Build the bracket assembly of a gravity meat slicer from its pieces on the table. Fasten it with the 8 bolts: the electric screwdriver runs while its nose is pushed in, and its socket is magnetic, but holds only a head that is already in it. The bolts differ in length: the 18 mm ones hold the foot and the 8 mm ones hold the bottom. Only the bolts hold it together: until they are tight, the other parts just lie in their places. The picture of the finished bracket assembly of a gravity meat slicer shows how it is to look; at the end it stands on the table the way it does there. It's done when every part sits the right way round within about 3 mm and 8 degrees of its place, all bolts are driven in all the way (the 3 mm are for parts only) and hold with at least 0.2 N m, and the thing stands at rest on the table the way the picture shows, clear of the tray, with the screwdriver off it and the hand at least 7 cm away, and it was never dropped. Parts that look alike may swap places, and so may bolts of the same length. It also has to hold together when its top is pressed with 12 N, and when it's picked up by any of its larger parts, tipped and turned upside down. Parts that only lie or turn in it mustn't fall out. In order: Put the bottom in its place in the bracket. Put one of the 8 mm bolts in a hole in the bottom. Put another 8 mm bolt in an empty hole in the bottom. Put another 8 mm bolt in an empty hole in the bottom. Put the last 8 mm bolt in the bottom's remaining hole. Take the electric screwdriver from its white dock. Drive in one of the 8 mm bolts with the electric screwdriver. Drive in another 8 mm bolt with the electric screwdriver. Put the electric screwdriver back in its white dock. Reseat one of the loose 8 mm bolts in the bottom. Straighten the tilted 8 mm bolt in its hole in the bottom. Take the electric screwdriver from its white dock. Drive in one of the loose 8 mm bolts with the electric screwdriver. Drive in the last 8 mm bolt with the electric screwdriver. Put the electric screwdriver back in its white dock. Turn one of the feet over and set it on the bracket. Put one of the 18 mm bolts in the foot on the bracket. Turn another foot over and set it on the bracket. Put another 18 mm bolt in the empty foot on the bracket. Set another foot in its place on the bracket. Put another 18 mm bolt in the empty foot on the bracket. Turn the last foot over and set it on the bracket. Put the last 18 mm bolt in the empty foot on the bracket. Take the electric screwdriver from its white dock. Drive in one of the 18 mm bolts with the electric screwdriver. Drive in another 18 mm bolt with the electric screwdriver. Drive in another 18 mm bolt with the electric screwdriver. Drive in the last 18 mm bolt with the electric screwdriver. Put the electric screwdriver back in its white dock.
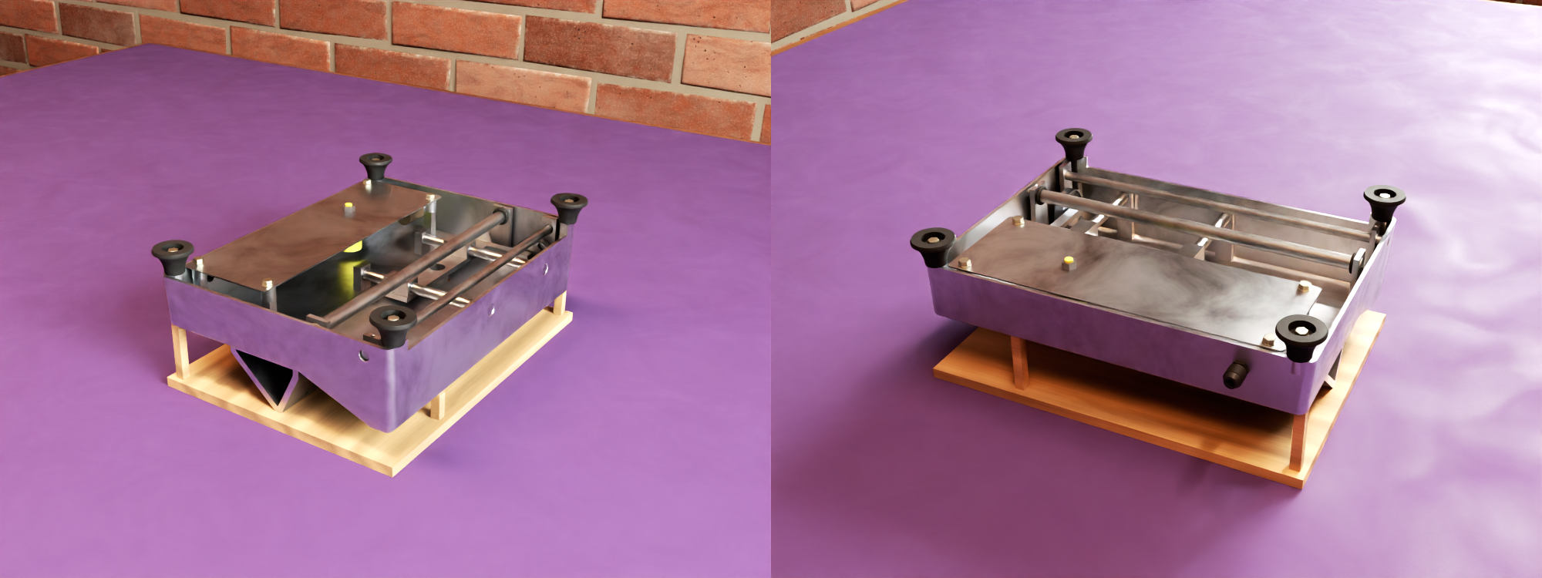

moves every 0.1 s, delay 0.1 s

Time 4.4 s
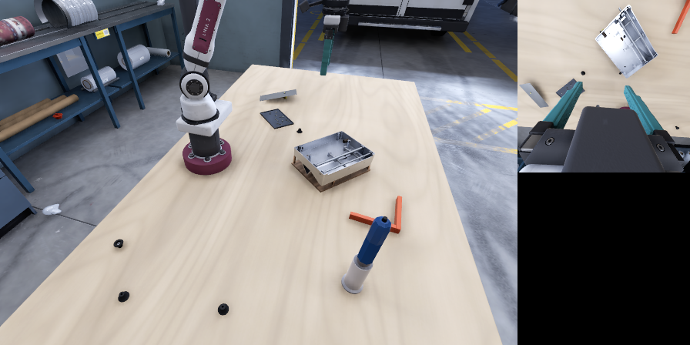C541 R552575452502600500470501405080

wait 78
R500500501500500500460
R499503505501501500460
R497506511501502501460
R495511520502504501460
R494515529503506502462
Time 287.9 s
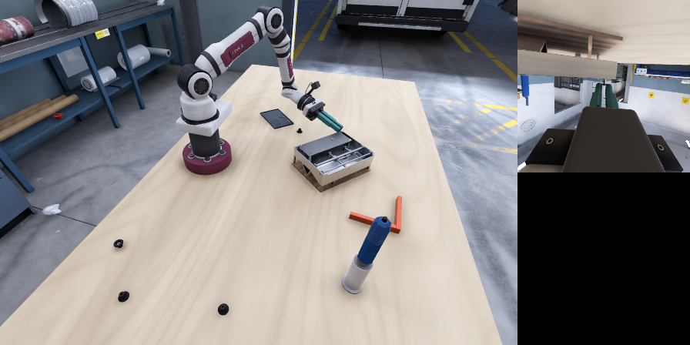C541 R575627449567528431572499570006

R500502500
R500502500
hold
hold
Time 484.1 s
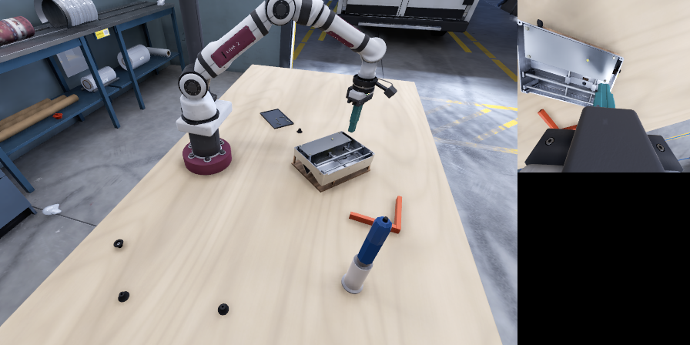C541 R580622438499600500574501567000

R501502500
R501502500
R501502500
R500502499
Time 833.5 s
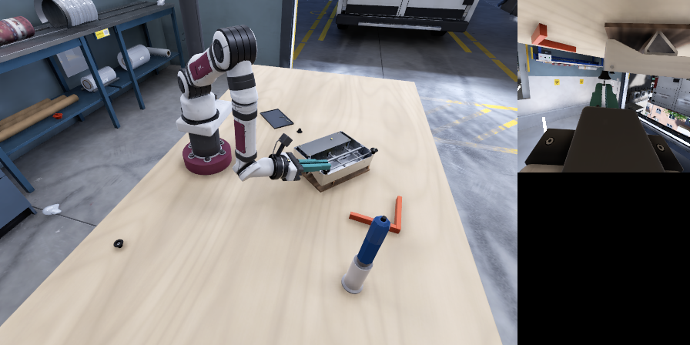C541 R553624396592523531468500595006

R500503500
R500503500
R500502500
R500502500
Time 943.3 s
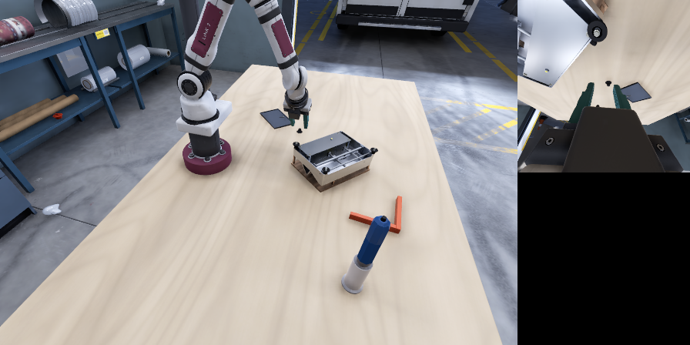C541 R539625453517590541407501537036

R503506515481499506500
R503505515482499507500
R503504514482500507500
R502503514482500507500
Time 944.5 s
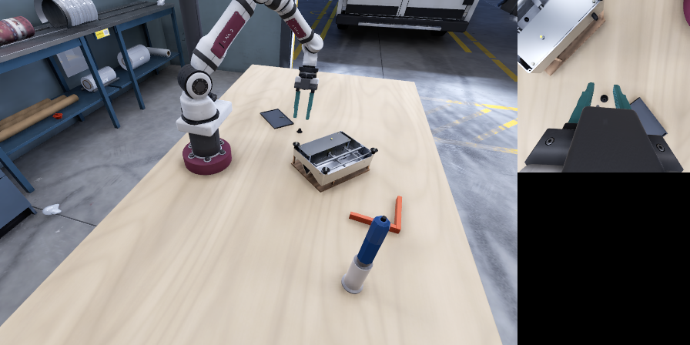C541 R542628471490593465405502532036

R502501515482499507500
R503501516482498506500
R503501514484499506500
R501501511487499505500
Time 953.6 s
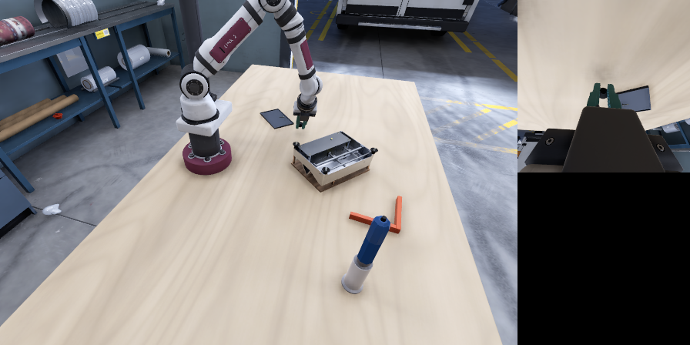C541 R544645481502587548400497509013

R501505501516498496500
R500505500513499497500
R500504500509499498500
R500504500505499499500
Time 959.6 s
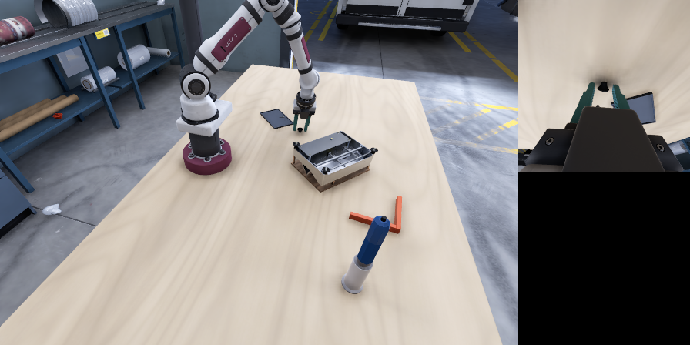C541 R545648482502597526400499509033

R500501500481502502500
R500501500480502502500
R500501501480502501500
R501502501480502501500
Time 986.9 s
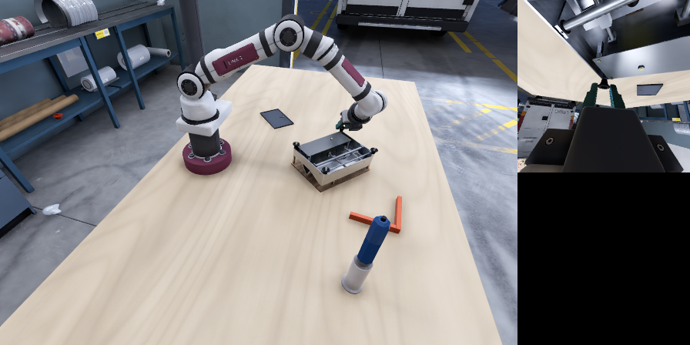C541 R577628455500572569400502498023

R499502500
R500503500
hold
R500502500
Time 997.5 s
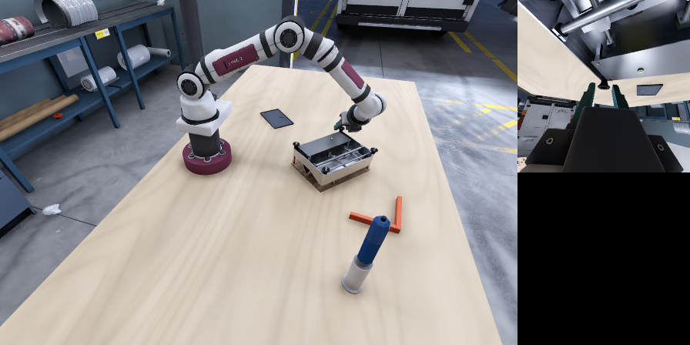C541 R577629455500571570400502498032

R500494500
R501491500
R500488501500499500494
R499484502499498499500
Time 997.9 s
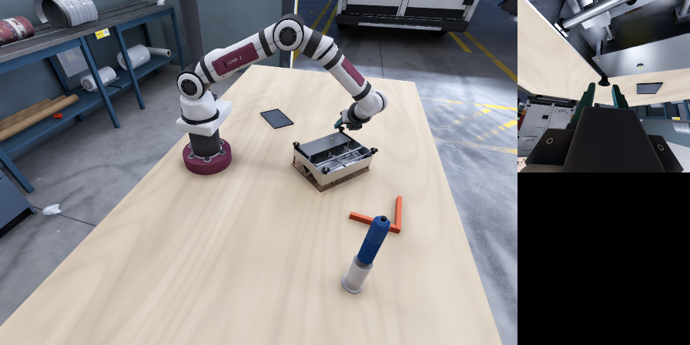C541 R577627455500571570400502498032

R497487505499495497500
R496497507498491494500
R495504509498487492495
R493505511497485491500
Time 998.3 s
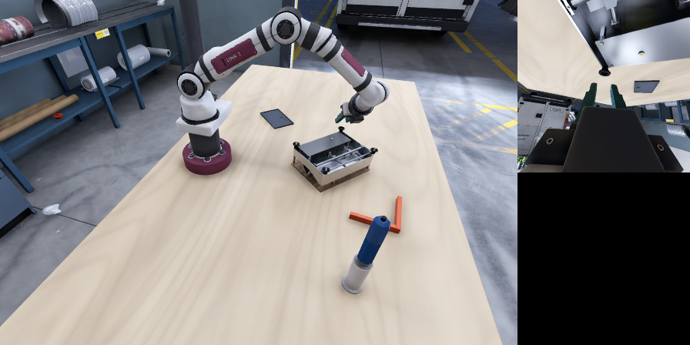C541 R576622457499573569401507491026

R492505512497484490500
R493505512497483490500
R492505512497483490500
R492505511498483490500
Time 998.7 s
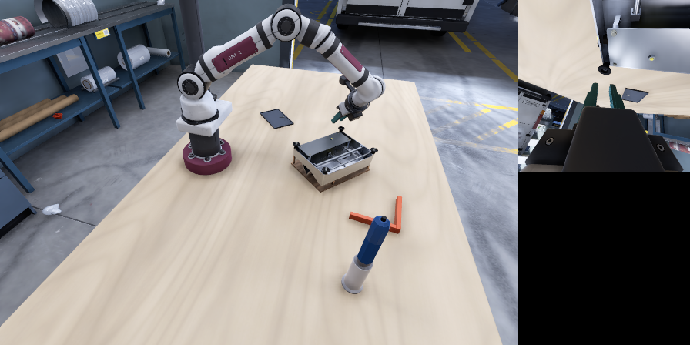C541 R573625462493577564409521465021

R492505511498482490500
R492505511498482490500
R491504511498483491500
R491504511498483491500
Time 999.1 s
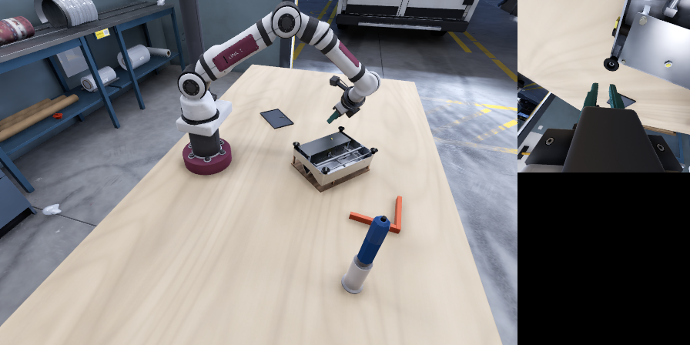C541 R570626467489579560422531445021

R492505511498482491500
R492505511499482491500
R493505511499482491500
R493504510499482491500
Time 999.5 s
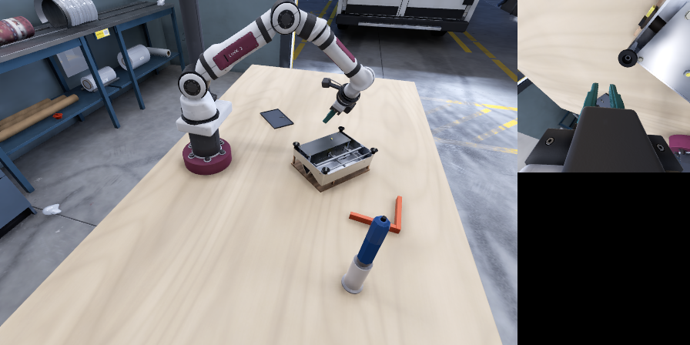C541 R566628471485583554444538427021

R493503509499482492500
R493503509499482492500
R492503509500482492500
R491503510500482492500
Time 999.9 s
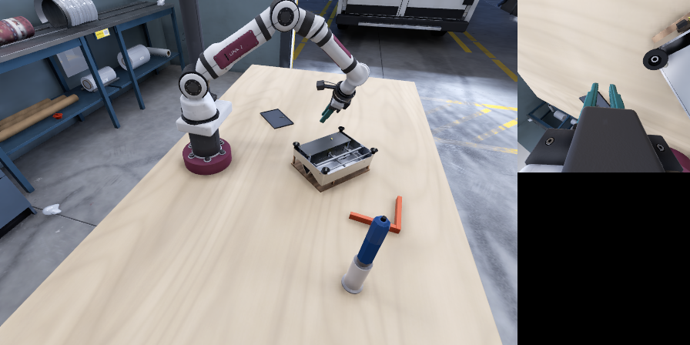C541 R563630475482586549470542415021

R491503509500482492500
R491503509500482492500
R492503508500482493500
R492503508500482493500
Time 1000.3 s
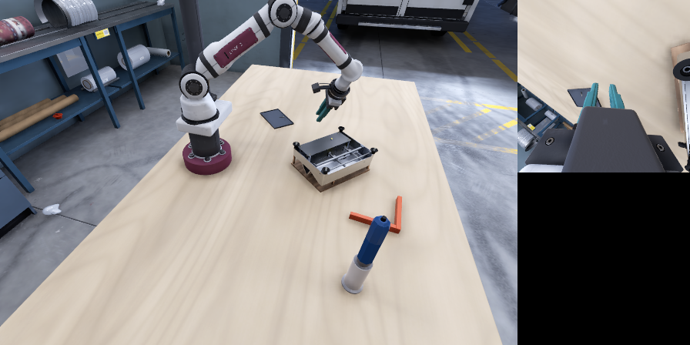C541 R559631480480588543502544410021

R492503508500481493500
R492502508500481493500
R493502508500481493500
R493503508500481493500
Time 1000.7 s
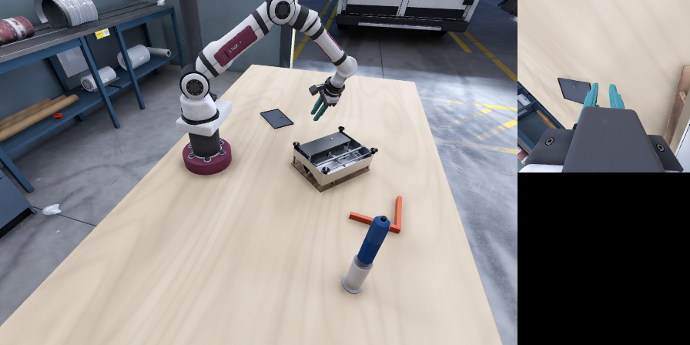C541 R556633483478590538528543414021

R493504508501481493500
R493503508501482494500
R493502508501482494500
R494502508501481494500
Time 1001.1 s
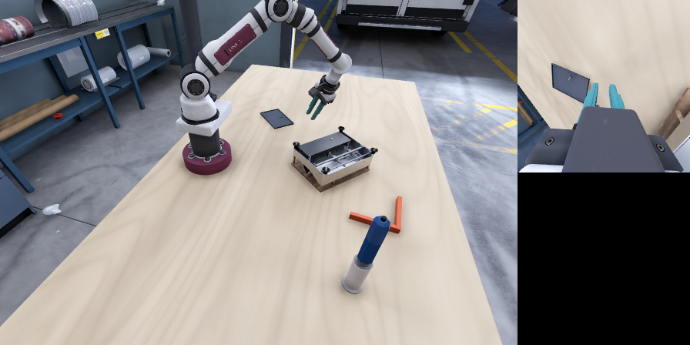C541 R553634486478592532554539426021

R494502507501481494500
R493503507500481494500
R493502507500481494500
R493502508501481494500
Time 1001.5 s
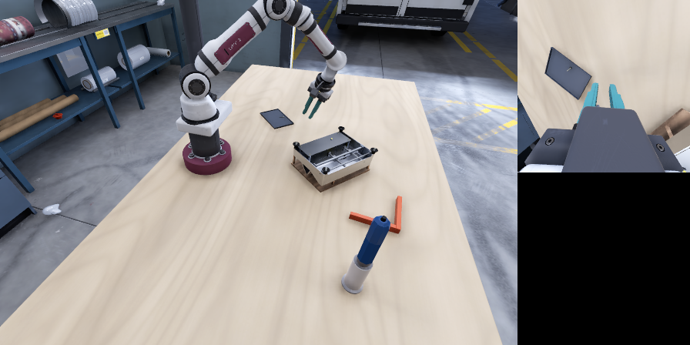C541 R550635489478594527576534444021

R495501506501485496500
hold
hold
hold
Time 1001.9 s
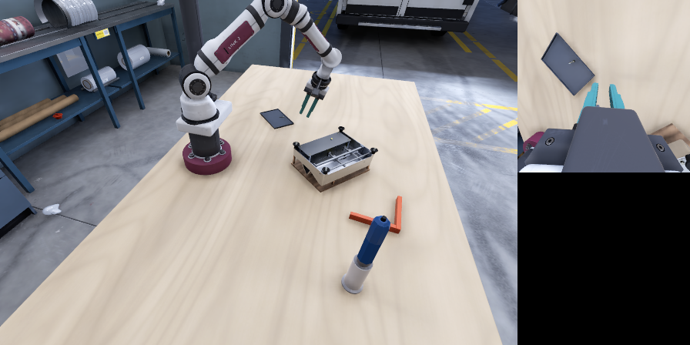C541 R548635491478595523587530461021

R500500500
R500500500500499500500
R498501502501493498500
R495501504501486496500
R493501506501482495500
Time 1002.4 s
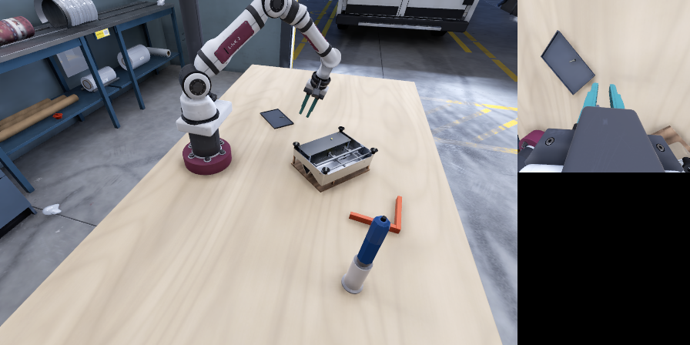C541 R547636492478595522591527470021

R493502506501481495500
R493502506501481495500
R493500507501481495500
R493500507501481496500
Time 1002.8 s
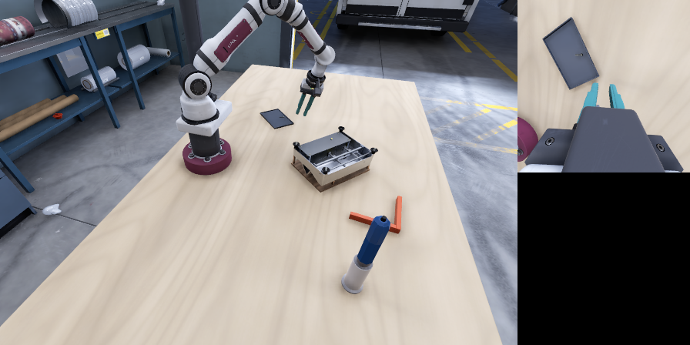C541 R544636494480596517597522494021

R493500507501480496500
R493501506501480496500
R493501506500480496500
R493502507500481496500
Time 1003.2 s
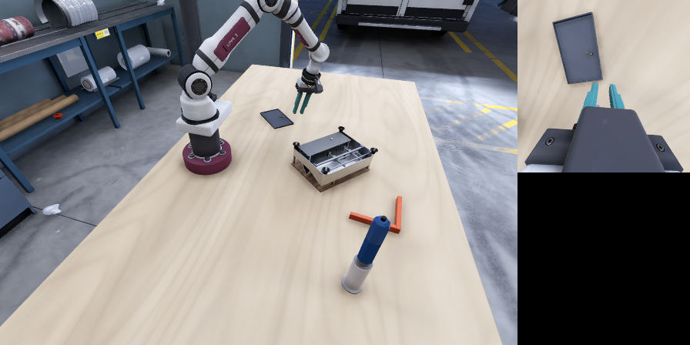C541 R541637497482598512595515526021

R493502508501481496500
R493501507501481496500
R493500507501480497500
R493500507501480497500
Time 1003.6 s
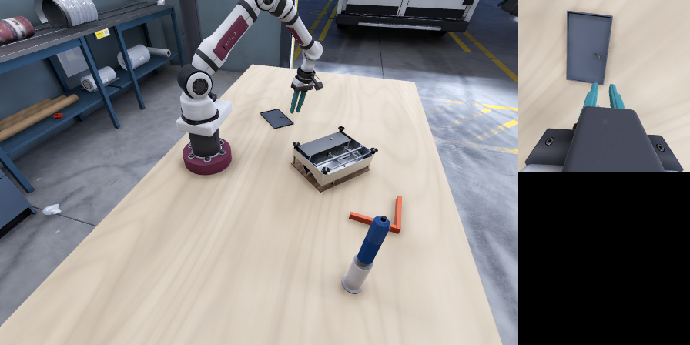C541 R538637500484598508585509552021

R493500506501481497500
R493501506501481496500
R493501507501480497500
R493501507501480497500
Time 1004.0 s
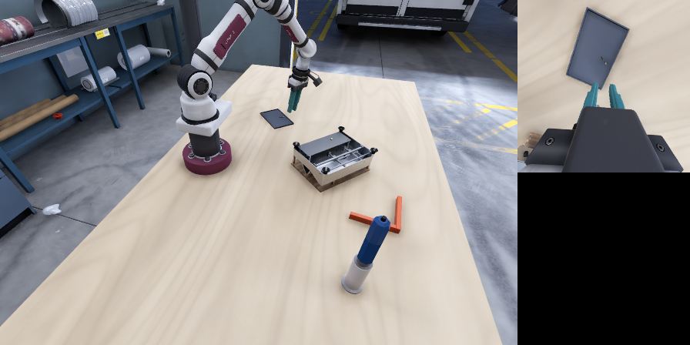C541 R535637503487599505570505571021

R494500507501480497500
R494500507500481497500
R494500507500481497500
R493500507501480497500
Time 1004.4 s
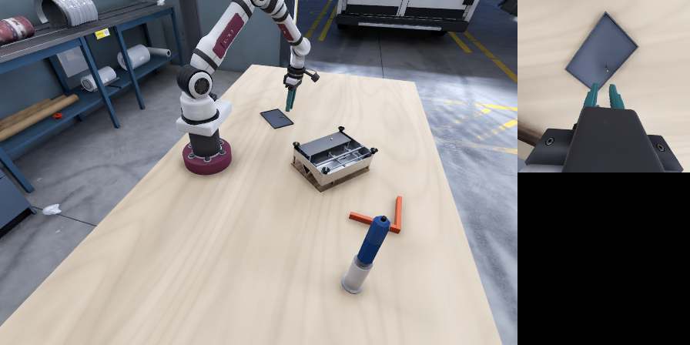C541 R533637506490600502547503588021

R492500507501480498500
R492500507500481498500
R492500507500481498500
R493502506500482498500
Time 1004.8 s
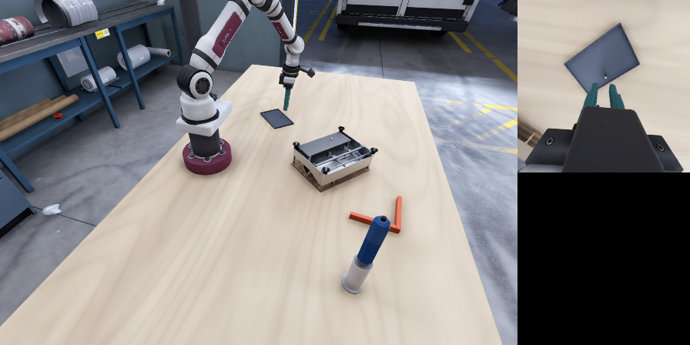C541 R530638509494600500519501598021

R494506504500485498500
R496512503500490499500
R499517502501494499500
R500516501
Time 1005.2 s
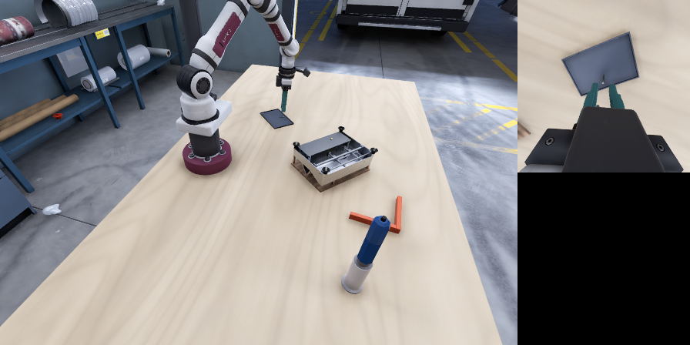C541 R528641510496600499500501600021

R500512500
R500508500
R500505499
R500503500
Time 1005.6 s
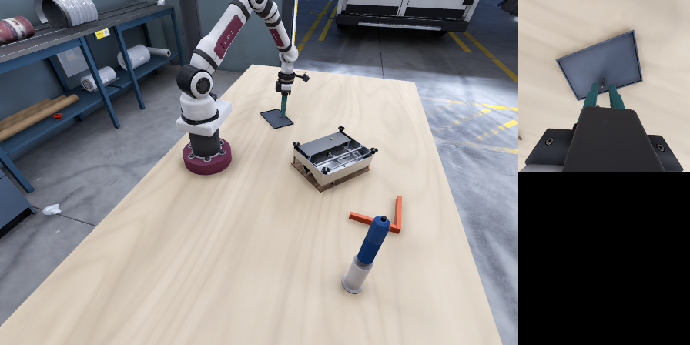C541 R528646510496600500499500600021

R500503500
R500503500
R501502500
R501502500
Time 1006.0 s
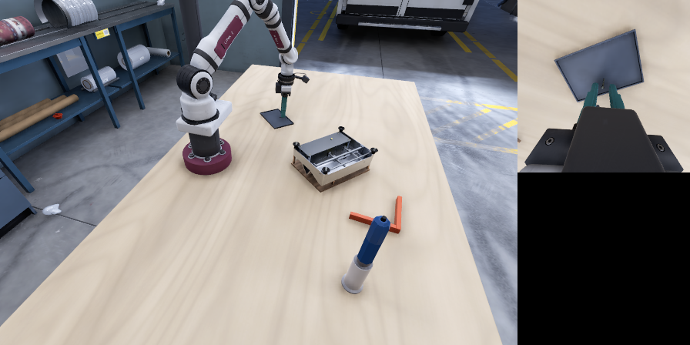C541 R528647510496600500499500600021

R500502500
hold
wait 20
R500500500500500500494
hold
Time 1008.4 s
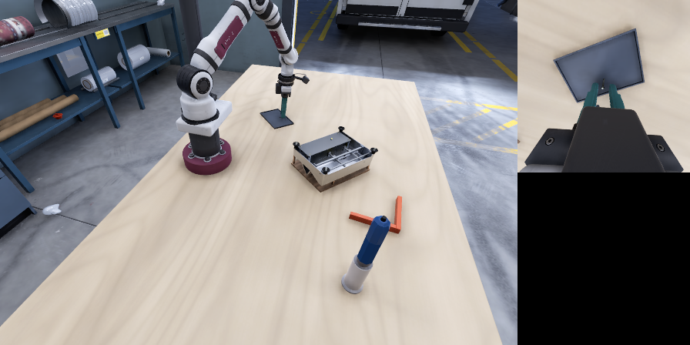C541 R528648510496600500499500600021

R500501499500502500500
R500502499500502500495
R500503499
R500503499
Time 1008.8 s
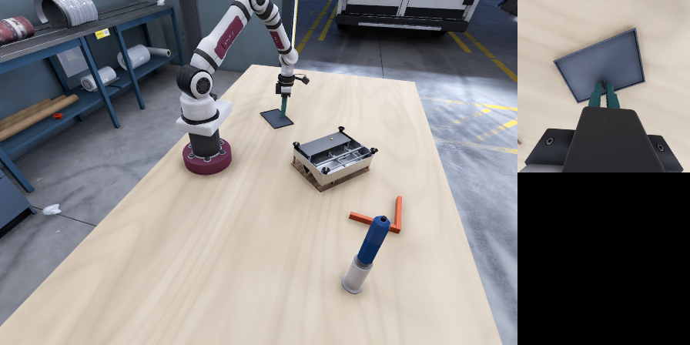C541 R528648510496600500501500600009

R500503499
hold
hold
hold
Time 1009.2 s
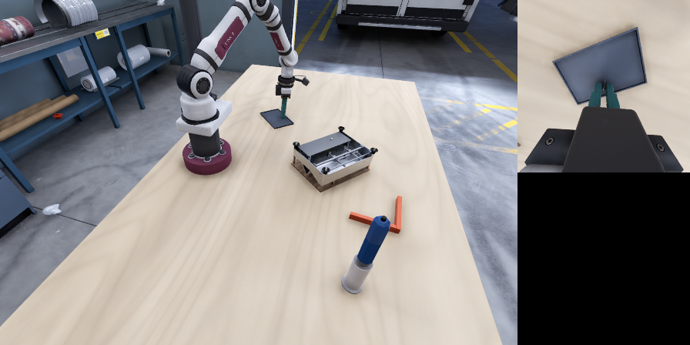C541 R528649510496600500501500600009

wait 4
R500501501
hold
R500501501
hold
R500501500
R500501500
R500501500
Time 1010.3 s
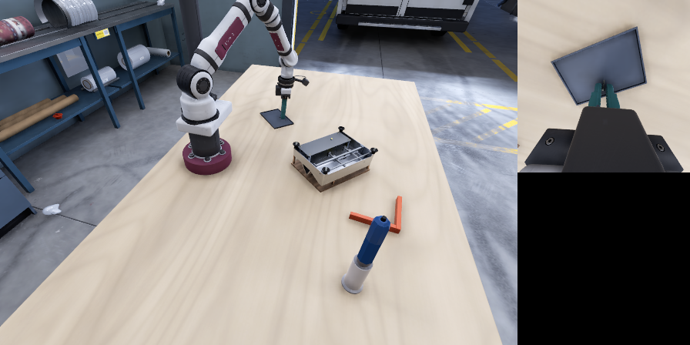C541 R528650510496600500501500600009

hold
hold
hold
hold
hold
hold
hold
hold
hold
R500500500
hold
hold
R500500499
hold
hold
hold
hold
hold
hold
hold
R500501500
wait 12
R500501500500501500497
hold
hold
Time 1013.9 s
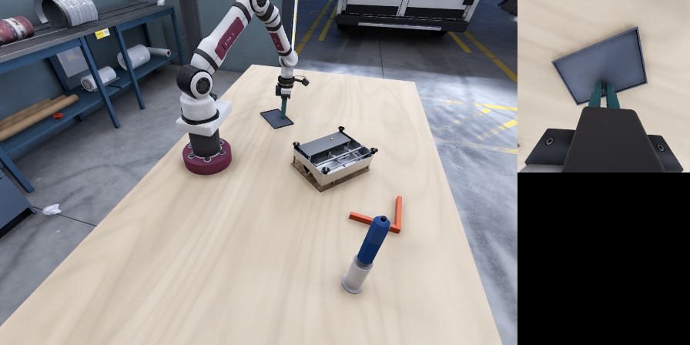C541 R528650510496600500502500600008

hold
hold
R500499500500500500497
R500495500
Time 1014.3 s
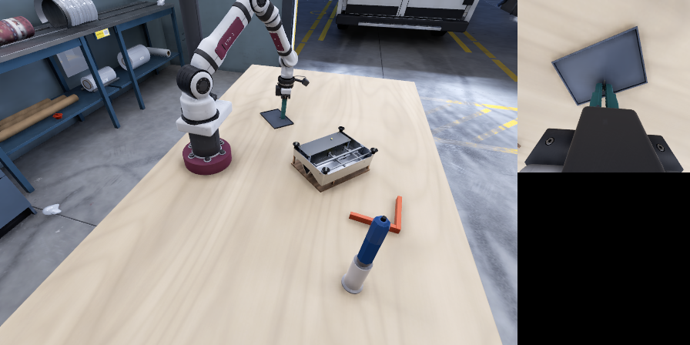C541 R528650510496600500502500600006

R500492500
R500491500500500500504
R500491500
R500491500
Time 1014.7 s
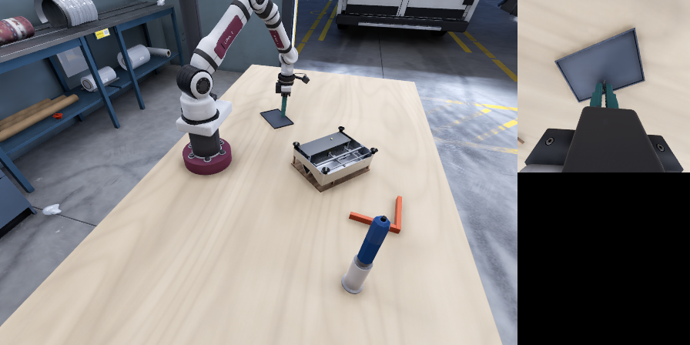C541 R528647510497600500502500600006

R500494500
hold
hold
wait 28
R496500498
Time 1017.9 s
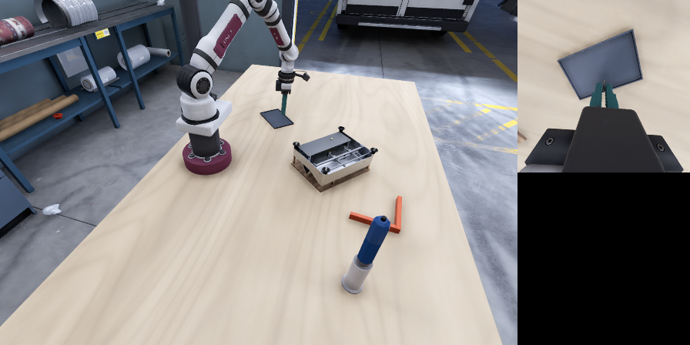C541 R528645510497600500502500600006

R491501496
R490504495
R491507495
R493507497
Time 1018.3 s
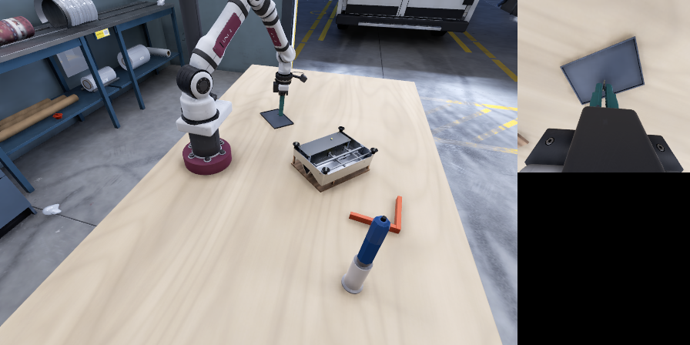C541 R524646508497600500502500600006

R496506499
R499504499
R500504499
R500503500
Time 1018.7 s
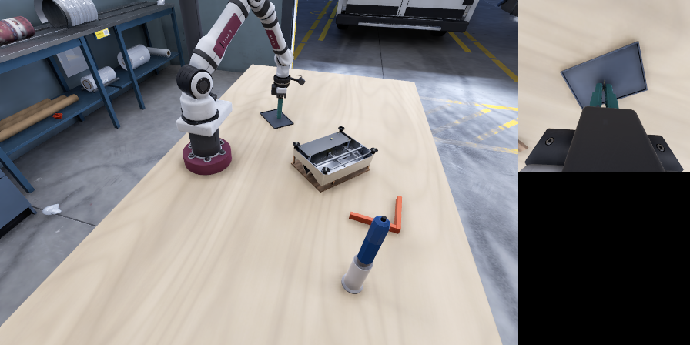C541 R523648507497600500502500600006

R500502501
R500501501
R500501500
hold
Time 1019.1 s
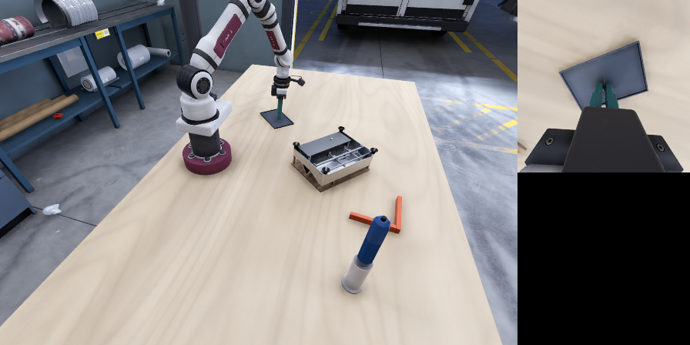C541 R523649508497600500502500600006

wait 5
R500501500
hold
R500501500
R500501500
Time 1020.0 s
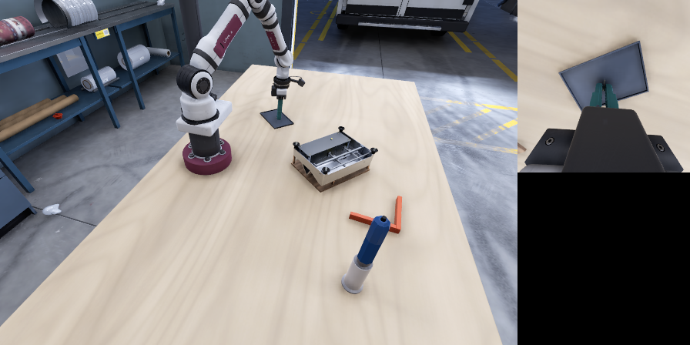C541 R523649508497600500502500600006

hold
R500501500
hold
R500501500
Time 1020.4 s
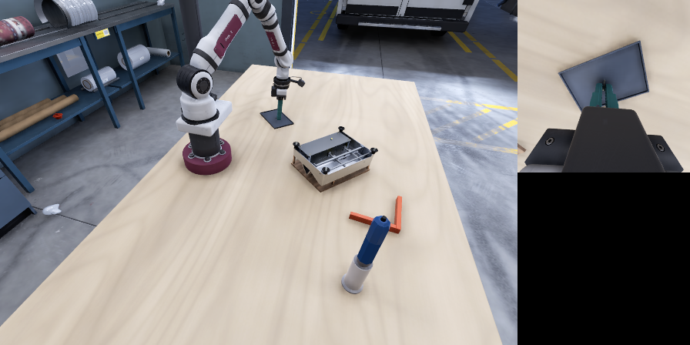C541 R523650508497600500502500600006

hold
hold
hold
hold
R500501500
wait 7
R500500500500500500515
R500500500500500500505
hold
hold
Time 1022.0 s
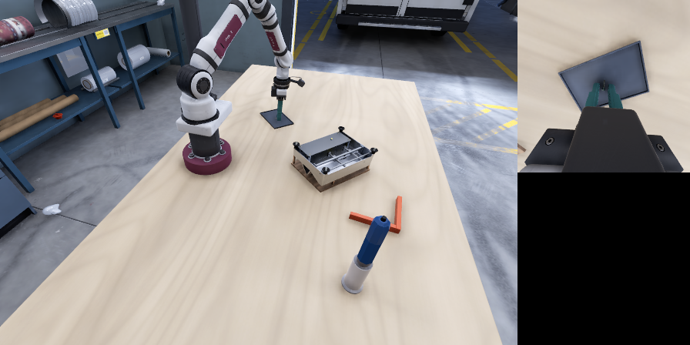C541 R523650508497600500502500600015

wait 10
R500499500
R500497500
R500496500
R500496500
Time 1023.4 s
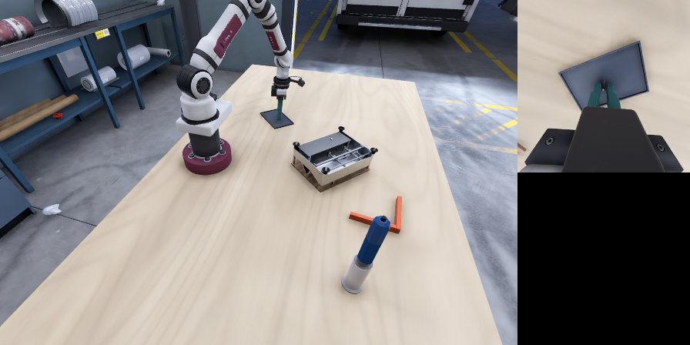C541 R523649508497600500502500600011

R501496500500500501509
R503496500500500503500
R504498500500500504500
R504499500500500504500
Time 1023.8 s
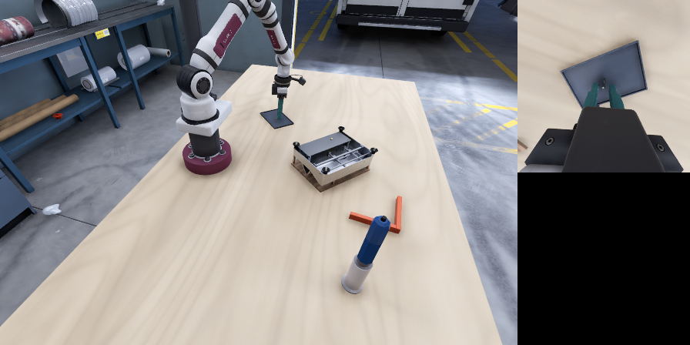C541 R524647508495600500502500600020

hold
R502499500500500502500
hold
R501500500
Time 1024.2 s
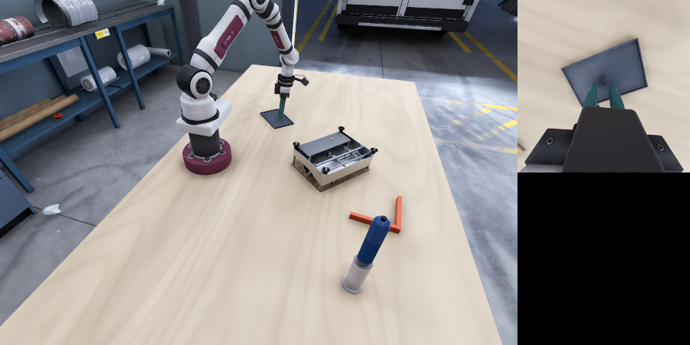C541 R525647507490599500502500600020

R501501500
hold
R500500500500500501500
R500500501
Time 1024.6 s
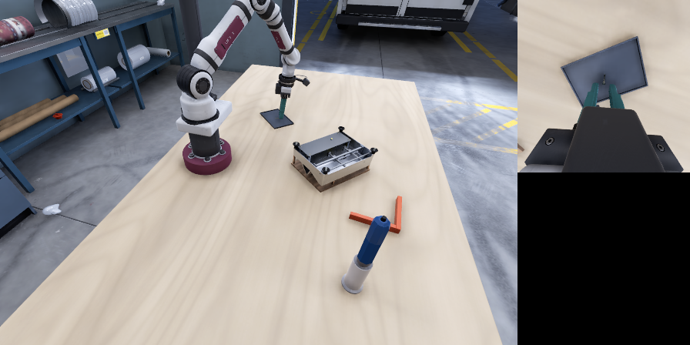C541 R525647508490599500502500600020

hold
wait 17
R500500500500500500494
R500501500500501500500
R500501500500502500500
